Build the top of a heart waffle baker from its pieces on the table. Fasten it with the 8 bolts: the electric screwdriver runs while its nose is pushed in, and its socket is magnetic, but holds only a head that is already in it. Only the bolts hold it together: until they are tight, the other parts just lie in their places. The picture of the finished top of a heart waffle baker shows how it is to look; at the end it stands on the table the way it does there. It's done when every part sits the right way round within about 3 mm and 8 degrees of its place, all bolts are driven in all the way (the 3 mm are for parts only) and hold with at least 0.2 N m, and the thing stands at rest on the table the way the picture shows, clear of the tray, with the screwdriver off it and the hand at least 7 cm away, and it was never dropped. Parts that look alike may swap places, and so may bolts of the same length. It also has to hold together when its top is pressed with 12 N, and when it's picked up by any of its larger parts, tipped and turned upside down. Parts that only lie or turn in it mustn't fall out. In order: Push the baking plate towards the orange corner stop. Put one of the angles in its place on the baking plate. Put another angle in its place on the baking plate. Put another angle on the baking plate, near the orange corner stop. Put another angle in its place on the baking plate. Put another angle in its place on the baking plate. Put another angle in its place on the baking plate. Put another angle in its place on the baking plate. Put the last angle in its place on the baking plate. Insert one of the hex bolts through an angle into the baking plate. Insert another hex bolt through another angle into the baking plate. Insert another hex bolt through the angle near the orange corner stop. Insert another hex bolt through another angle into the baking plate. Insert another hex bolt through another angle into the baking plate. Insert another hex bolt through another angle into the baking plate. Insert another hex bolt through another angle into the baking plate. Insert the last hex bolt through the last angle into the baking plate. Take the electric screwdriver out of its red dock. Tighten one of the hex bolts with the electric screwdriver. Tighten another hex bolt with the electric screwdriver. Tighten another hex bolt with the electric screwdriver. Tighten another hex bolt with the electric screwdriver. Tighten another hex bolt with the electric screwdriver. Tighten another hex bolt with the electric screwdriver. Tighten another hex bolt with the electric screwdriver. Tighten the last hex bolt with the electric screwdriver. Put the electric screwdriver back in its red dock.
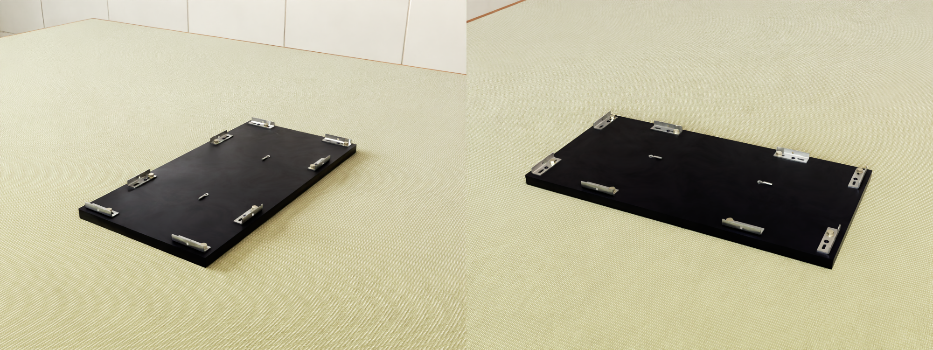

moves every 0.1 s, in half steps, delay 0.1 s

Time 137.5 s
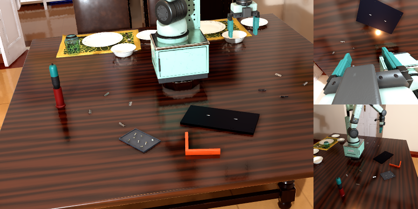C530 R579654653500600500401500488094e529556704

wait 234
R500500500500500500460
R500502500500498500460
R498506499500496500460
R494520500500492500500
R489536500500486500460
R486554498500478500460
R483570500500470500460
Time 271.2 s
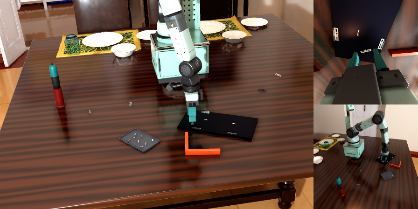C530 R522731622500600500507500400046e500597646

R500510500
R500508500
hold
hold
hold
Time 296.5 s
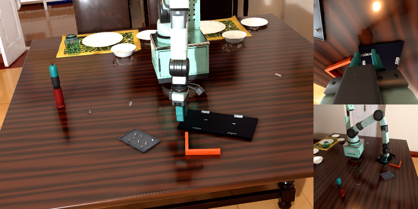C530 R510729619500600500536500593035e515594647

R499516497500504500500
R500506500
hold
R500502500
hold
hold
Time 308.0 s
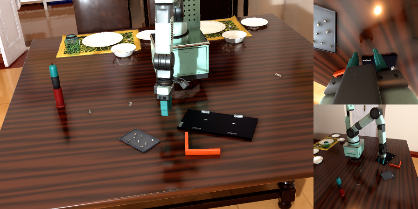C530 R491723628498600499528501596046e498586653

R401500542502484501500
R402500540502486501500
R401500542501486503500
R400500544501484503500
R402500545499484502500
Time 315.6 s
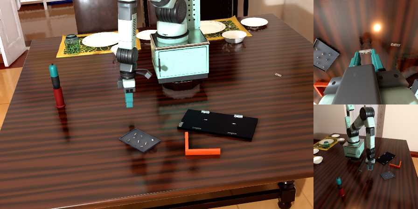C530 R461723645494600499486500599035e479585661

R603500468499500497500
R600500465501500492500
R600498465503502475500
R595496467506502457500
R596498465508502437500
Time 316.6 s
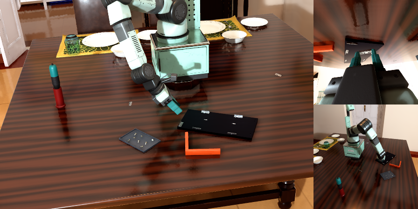C530 R514725628572569510487499599035e445622662

R547524480505504429500
R529526488505504450500
R516524493503502471500
R506520496501500487500
R501514498
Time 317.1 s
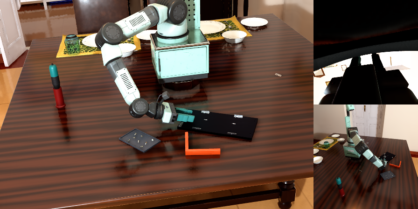C530 R524730624595528511488500599035e441653664

R501508498500500500514
R500504500499500502511
hold
R500500500
hold
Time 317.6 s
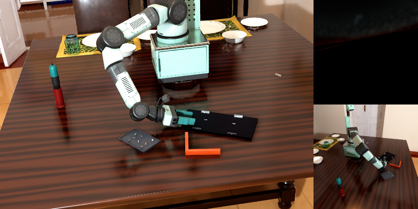C530 R524732624595528511488500599046e441654664

hold
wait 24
R500498500
R498492499
R498488499501500503500
R500490500498500514500
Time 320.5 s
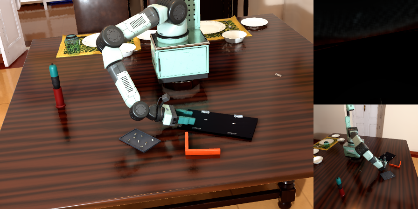C530 R523731624595529511488500599046e441652664

R502496501496500531500
R501500498494498553500e528386473
R500500500492496574500
R499502502487486585500
R499502502483474586500
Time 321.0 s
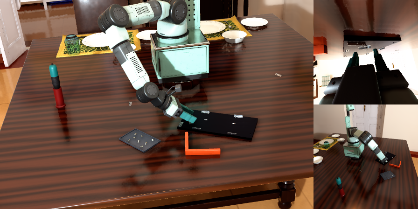C530 R524731624568573511484500599046e455621654

R498498499477462577500e692366446
R496498499477454566500
R496498499476446559500
R496498499474430548500
R496500499474414537500
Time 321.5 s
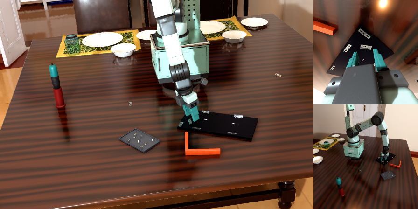C530 R523730624512599506441502581046e504596646

R496502499481404520500
R496500500490402509500
R493500501497404503500
R496500500499404502500
R496502499502406501500
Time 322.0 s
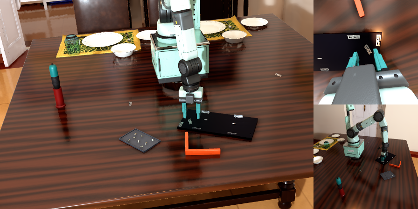C530 R522730624500600499400500505046e511594647

R498502499502406501500e461508495
R496500500500406500500
R496500500500408500500
R496500499500408500500
R498500499500406500500
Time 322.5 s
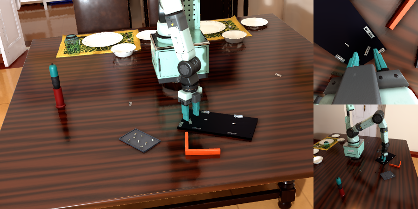C530 R521730623500600500432500427046e501596646

R497500501500408500500
R496500500500410500500
R496500499500420500500
R496502499500436500500
R498506499500456500500
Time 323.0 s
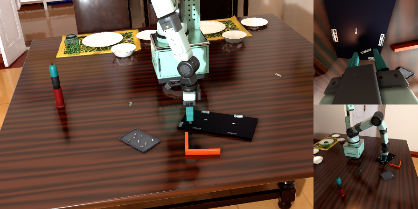C530 R520730623500600500501500400046e492598646

R500508500500476500500
R502510501
R500510500500498500500
hold
hold
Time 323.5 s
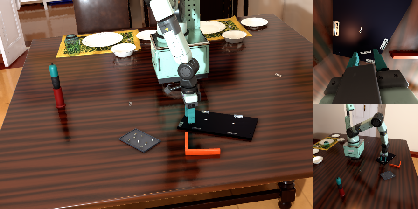C530 R520732623500600500512500401046e492600645

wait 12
R500502500
R498504499e494506498
R498508499
R499512502
R500512500
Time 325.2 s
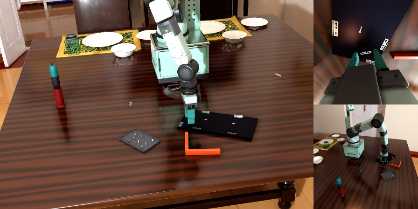C530 R520734623500600500512500401046e492602644

R500510500
R500506500
hold
hold
R501500498500500500482
hold
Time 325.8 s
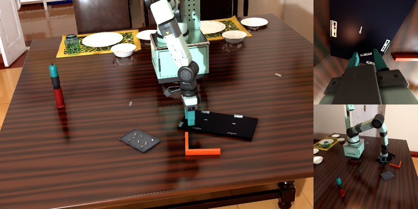C530 R520735623500600500512500401046e492603644

hold
hold
hold
R499500502500500500493
hold
hold
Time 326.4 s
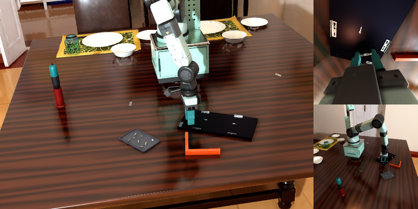C530 R520735623500600500512500401035e492603644

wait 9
R501494498
R503484499
R507468494500502500500
R515452489500504500500
R534456479500510500500
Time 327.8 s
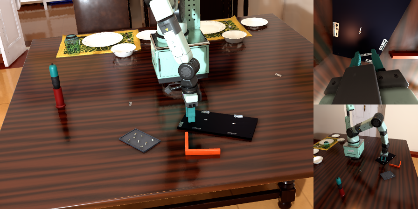C530 R522729622500600500510500401035e491599646

R555472470500514500500
R574488461500518500500
R587496455500522500500
R596500450500522500500e554534474
R601502448500524500500
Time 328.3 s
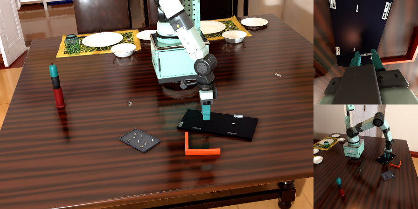C530 R542725612500600500493500400035e502602642

R596500448498524499500
R595498448498524499500
R595500448498524499500
R591504451500522500500
R583508456500520500500
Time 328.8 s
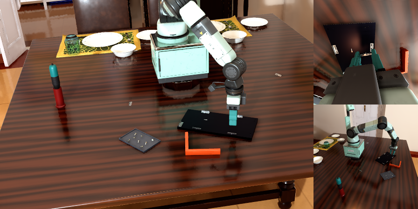C530 R567725598500600500472500404035e520614638

R564514463498516499500
R545524475498512499500
R523530486
R510524491498502499500
R503514497
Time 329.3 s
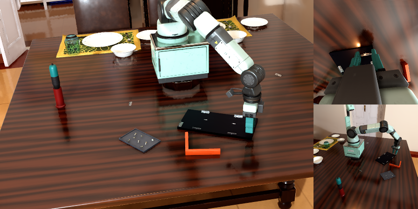C530 R578731592500600500463500407035e529624637

hold
hold
hold
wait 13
R499502497
R498504495
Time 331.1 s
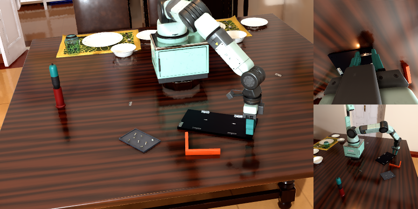C530 R578732592500600499463500407035e529625637

R499508497502500501500
R500512500
R500512500
R501512498
R500508500
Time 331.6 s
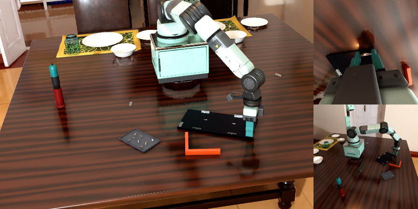C530 R577734592500600500463500407035e530627636

R500506500
R500502500
hold
R499504502
hold
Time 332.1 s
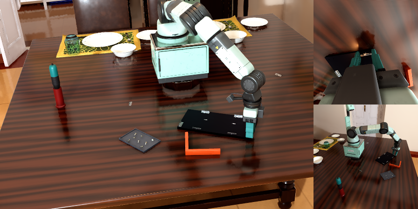C530 R577735592500600500463500407035e530628636

hold
hold
R498500499500500500500
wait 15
R498500499500500500515
R498500499500500500509
hold
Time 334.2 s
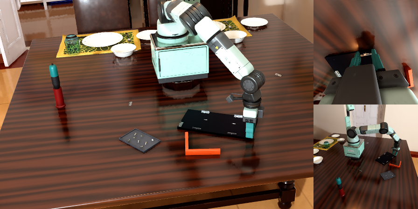C530 R577735592501600500463500407037e529628636

hold
hold
hold
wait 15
R502492501
R503480503500500500505e493488501
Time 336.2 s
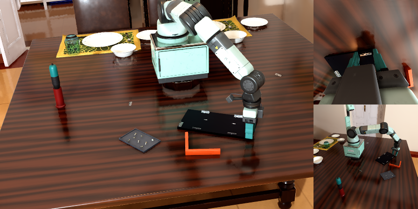C530 R577735592500600500463500407044e529627636

R506458513500498500500
R509446525500494500500
R525448545500490500500
R534468565500486500497
R541484581500482500500
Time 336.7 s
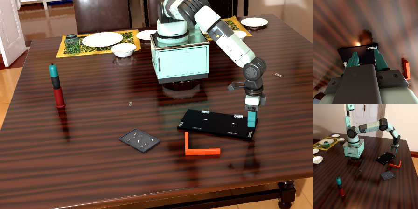C530 R582724601501600500470500405046e530615639

R543494586500478500500
R548498595501478498500
R546500599501478498500e531474519
R546500600501478498500
R546500600501478498500
